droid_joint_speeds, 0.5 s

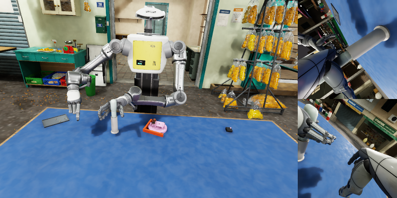R joints 9 53 -13 120 43 -59 18, 603 -362 124, 20 7 -98, 92 33 21, 53, tips 11 3 134, 16 98 135, 7 47 80, -11 44 71. L joints 34 8 -64 93 -29 -42 -26, 632 -165 147, 99 0 -16, 2 99 12, 104, tips 9 10 133, 24 -111 135, 7 -112 135, -11 -113 131. Torso joints 714. Base. Camera 1391 39 628, -90 -1 -43, -3 100 5

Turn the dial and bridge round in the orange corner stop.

[0.00, 0.00, 0.00, 0.00, 0.00, 0.00, 0.00, 0.49, 0.000, 0.000, 0.000, 0.000, 0.000, 0.000, 0.000, 0.000, 0.000, 0.000, 0.000, 0.000, -0.10, 0.00, -0.08, 0.23, -0.05, -0.19, -0.06, 0.00, 0.000, 0.000, 0.000, 0.000, 0.000, 0.000, 0.000, 0.000, 0.000, 0.000, 0.000, 0.000, 0.000, 0.000, 0.000, 0.000]
